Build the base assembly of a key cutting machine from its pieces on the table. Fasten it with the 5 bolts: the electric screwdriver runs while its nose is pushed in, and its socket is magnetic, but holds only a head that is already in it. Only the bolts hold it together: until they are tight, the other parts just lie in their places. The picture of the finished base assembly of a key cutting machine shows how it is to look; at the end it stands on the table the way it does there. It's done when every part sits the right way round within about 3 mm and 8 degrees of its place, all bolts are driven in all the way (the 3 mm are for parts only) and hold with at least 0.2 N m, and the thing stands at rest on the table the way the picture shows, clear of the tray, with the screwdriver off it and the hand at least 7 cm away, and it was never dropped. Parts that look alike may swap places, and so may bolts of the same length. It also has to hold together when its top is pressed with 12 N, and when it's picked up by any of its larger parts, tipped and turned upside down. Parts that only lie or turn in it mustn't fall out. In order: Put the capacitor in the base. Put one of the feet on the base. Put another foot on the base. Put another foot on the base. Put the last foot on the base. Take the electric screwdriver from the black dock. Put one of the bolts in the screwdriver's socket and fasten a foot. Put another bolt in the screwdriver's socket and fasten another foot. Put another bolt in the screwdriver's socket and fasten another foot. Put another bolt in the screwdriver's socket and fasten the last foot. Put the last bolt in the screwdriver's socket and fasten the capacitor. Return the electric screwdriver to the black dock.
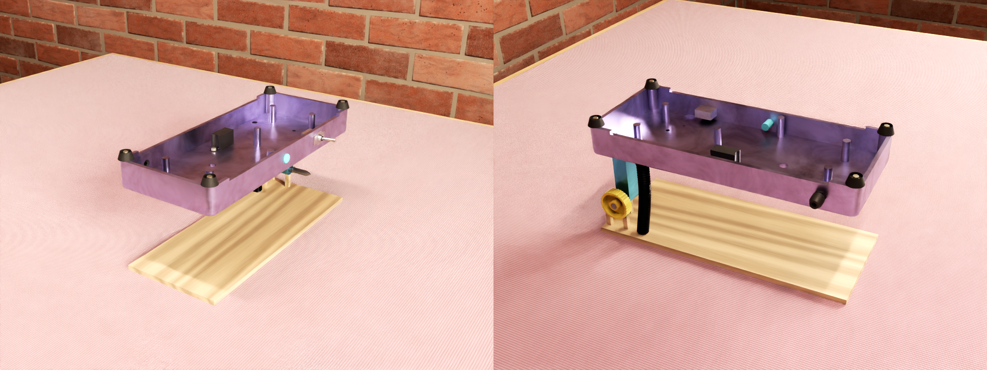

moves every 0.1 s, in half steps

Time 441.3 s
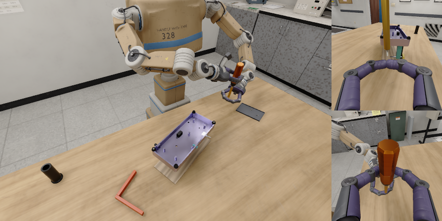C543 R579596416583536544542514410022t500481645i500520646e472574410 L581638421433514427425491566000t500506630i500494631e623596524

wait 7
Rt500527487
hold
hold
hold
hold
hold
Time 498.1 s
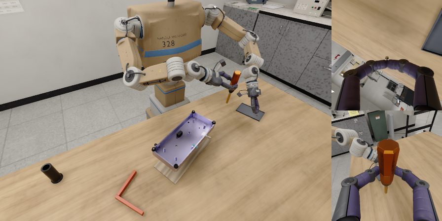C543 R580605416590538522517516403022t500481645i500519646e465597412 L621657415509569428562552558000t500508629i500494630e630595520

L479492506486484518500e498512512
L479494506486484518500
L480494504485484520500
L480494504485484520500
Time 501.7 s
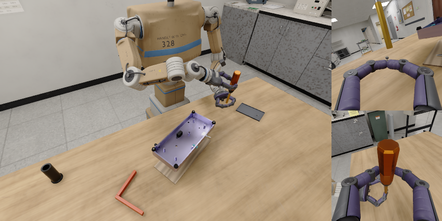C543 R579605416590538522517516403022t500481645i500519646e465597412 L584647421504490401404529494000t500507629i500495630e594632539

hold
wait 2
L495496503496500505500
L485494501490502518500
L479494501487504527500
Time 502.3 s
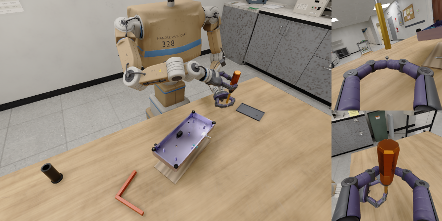C543 R580605416590538522517516403022t500481645i500519646e465597412 L583647421504487401403523493000t500507629i500495630e592632538

L479494501486504529500
L482494503488504524500
hold
hold
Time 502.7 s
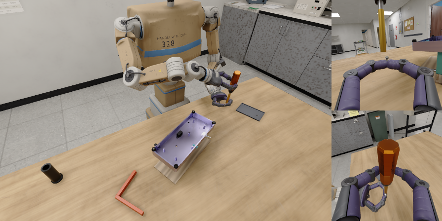C543 R579605416590538522517516403022t500481645i500519646e465597412 L580646421504481402400508495000t500507629i500495630e587634538

hold
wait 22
L501496503499500502500
L506492502
L506490502499500502500
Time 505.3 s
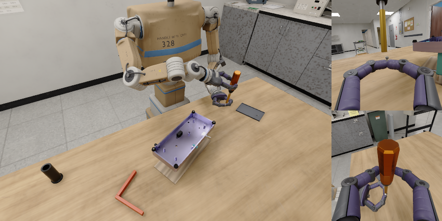C543 R579605416590538522517516403022t500481645i500519646e465597412 L581646421504481402400507495000t500507629i500495630e588634538

L504490501
L501488503499500502500
L499488502
L499490502
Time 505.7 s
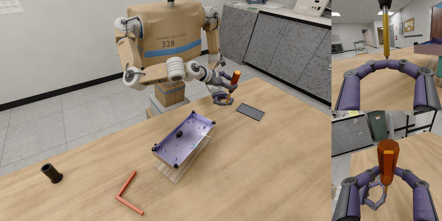C543 R580605416590538522517516403022t500481645i500519646e465597412 L581644421504480402400506495000t500507629i500495630e589634539

L497490501
L497490501
L497490501502500501500e512496495
L499492502504500499500
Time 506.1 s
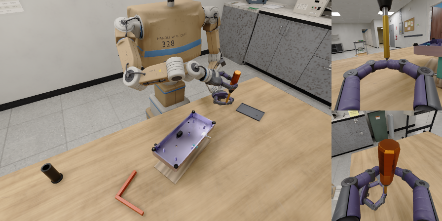C543 R579605416590538522517516403022t500481645i500519646e465597412 L581643421504481402400506495000t500508630i500494630e590633539

L499492502508500501500
L497492501513500500500
R497498503 L497494501513500500500i500507495
L498496499508500501500
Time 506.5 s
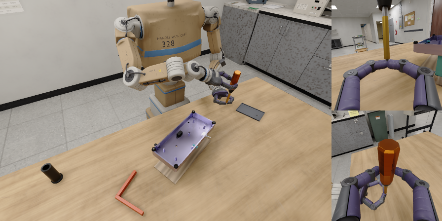C543 R579605416590538522517516403022t500481645i500519646e465597412 L581643421504489401400506495000t500508630i500494630e593632540

L500496500
hold
hold
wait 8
R499498502500498500500 L499498502502504501500
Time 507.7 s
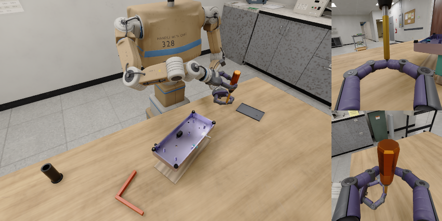C543 R579605416590538522517516403022t500481645i500519646e465597412 L581643421504490401400506495000t500508630i500494630e593632540

R497498501500496500500 L499498502501512503500
R497496501501492498500 L500496500501522504500
R500496500499490497500 L500496500501528504500
R500496500499490497500 L500496500503532505500
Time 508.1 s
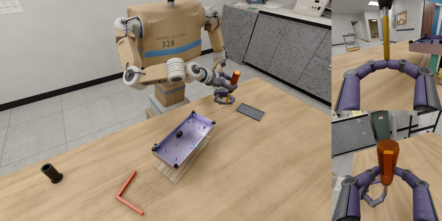C543 R579605416589537526521516404022t500481645i500519646e466596411 L581643421491491401400503508000t500508630i500494630e599630540

R500496500499488497500 L499498502502534507500
R497496501499488497500 L501498503502536507500
R497496501499488497500 L500498500503536505500
R498496499501490498500 L500496500503536505500
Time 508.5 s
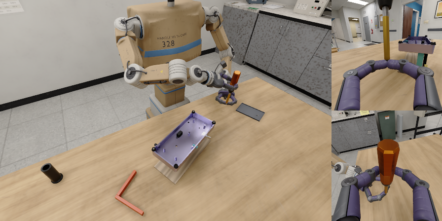C543 R579605416587536533530515406022t500481645i500519646e467593411 L581643420468491406405499532000t500508630i500494630e609624538

R498496499501490498500 L500498500500536506500
R497498501499488497500 L500498500500534506500
R497496501499488497500 L500498500503534505500
R497496501499490497500 L500496500503534505500
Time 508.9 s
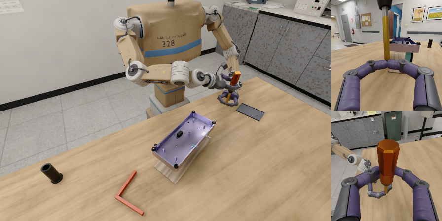C543 R579606416585535540538514408022t500481645i500519646e470589410 L581643420446490416416494554000t500508630i500494630e614619531

R497496501501492498500 L500496500503530505500
R496496501500494500500 L499496502507520498500
L497494501514510490500
L497496503518504485500
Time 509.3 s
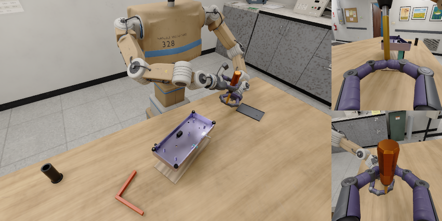C543 R579606416583534544542514410022t500481645i500519646e472586410 L581643420434495425425491566000t500508630i500494630e618614525

R497494503 L499494504518502483500t500495497i500507496
L499494502518502485500
L499496502517502487500
L497496501
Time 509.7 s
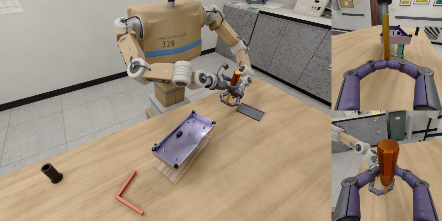C543 R579605416583535544541514410022t500481645i500519646e472586410 L581643420434511426425491566000t500508630i500494630e623609526

L497494501503500497500
hold
hold
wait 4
Lt500496497i500506496
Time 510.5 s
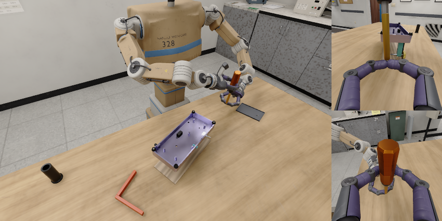C543 R579605416583535544541514410022t500481645i500519646e472586410 L581643420434513426425491566000t500508630i500494630e623608526

L497498501i500505497
Lt500497498i500504498
L497500501
Li500503498
L497500503t500498498
R497496503501500498500 L497502503
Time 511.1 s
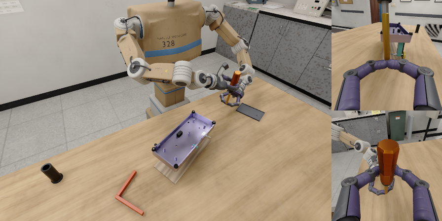C543 R579606416583535544541514410022t500481645i500519646e472586410 L581643420434513426425491566000t500508630i500494630e623609526

L497506503
L497508503t500498499i500503499e499496489
R496494501 L499510504
L499512504
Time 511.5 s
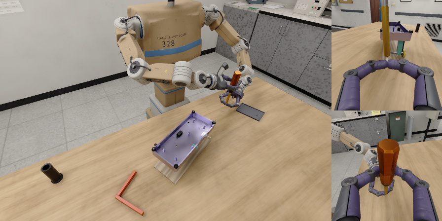C543 R579605416583534544542514410022t500481645i500519646e472586410 L581646420434513426425491566000t500507629i500495630e623608526

L497512503t500498499
L499508504i500502498
hold
L497498501
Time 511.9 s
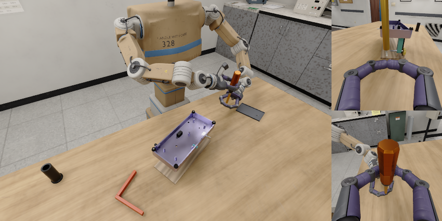C543 R579605416583534544542514410022t500481645i500519646e472586410 L581648421434513426425491566000t500507629i500495630e622609525

Li500503499
hold
hold
hold
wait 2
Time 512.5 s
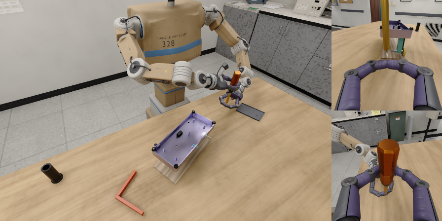C543 R579605416583534544542514410022t500481645i500519646e472586410 L581648421434513426425491566000t500507629i500495630e622609525

hold
hold
hold
hold
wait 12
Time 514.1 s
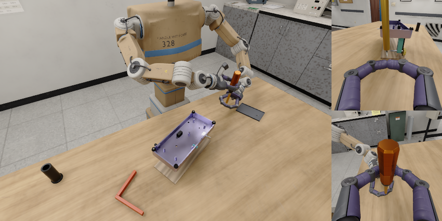C543 R579605416583534544542514410022t500481645i500519646e472586410 L581648421434513426425491566000t500507629i500495630e622609525

hold
hold
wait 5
R490492497500502500500 L505496497499496497500
R482488486497504501500 L516492490497488495500
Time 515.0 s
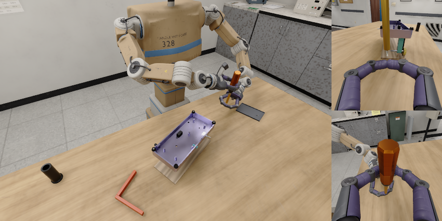C543 R579605416583534543541514410022t500481645i500519646e471587410 L582648420434513426425492565000t500507629i500495630e622609525

R466480468497510501500 L536488478493472489500
R451472450497514503500 L555482465490458484500
R438466438497518503500 L570480460489446482500t500499500i500502499
R433460428495520503500 L581478459491438482500t500501500i500499499
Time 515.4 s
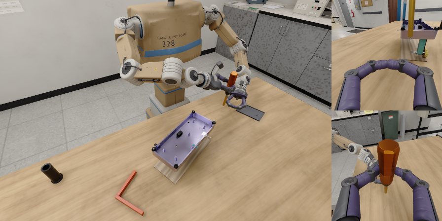C543 R571601406586537535532513406022t500481645i500519646e463586407 L593645414457514411410503544000t500507629i500495630e621612530

R429462427494522504500e441476481 L586480467494436486500t500504500i500495500
R430464425496522505500 L590480475497436489500t500502500i500496500
R430472425497520503500 L592482483502434494500t500504501i500494501e472528489
R432482425495520503500 L592486490504432501500
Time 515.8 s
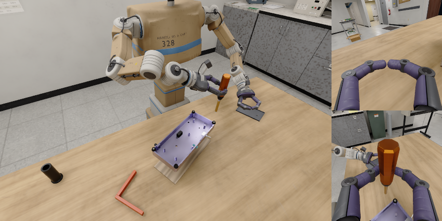C543 R557595389589540520517511402022t500481645i500519646e450582404 L612642408501514401401511501002t500510630i500491630e616617531

R431488421495522503500 L592492500508430507500t500503500i500496500
R429492420497522503500 L589498512513430513500t500502500i500498500
R422496416497522503500 L583508523517430518500t500502500i500498500e458516453
R422498416494522504500 L575516528521434526500t500502500i500498500
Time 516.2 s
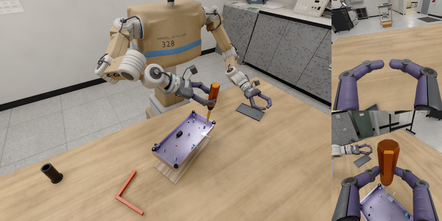C543 R542594371590543505501508400022t500481645i500519646e440580403 L631642410544524414410505456009t500513630i500488631e609622525

R423498414492524504500 L565522534523436533500
R428496418495524503500 L555530539526442538500
R427496420495524503500 L541538541528446545500t500501500i500499500
R430496423495522503500 L529542541530452550500
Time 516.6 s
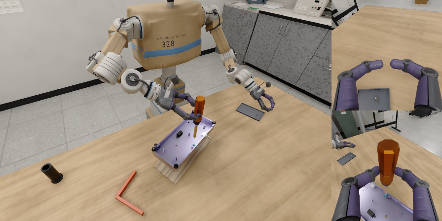C543 R526594352589545488485504401022t500481645i500519646e433576403 L644649417564551443435496424012t500514630i500486631e603622515

R430496423495522503500 L514542540531458554500
R435496427496522501500 L502540539529464554500
R441502435495520503500 L490540537528468555500
R455508452495518503500 L482538536527474559500
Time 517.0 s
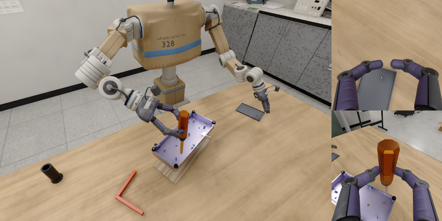C543 R513595335586545474471501404022t500481645i500519646e431572403 L645659425549582472460494409013t500515630i500486631e597618503

R472508470496512501500 L474534534526478561500
R487508489 L469528530525482560500
R497502501500502500500 L470518522520488549500
R503498505500502500500 L478510516513492532500
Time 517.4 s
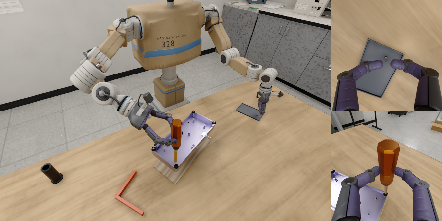C543 R509597330584545469466500406022t500481645i500519646e431572403 L639667431514599493473497404013t500515630i500486631e596608492

L488504511507496517500
hold
hold
hold
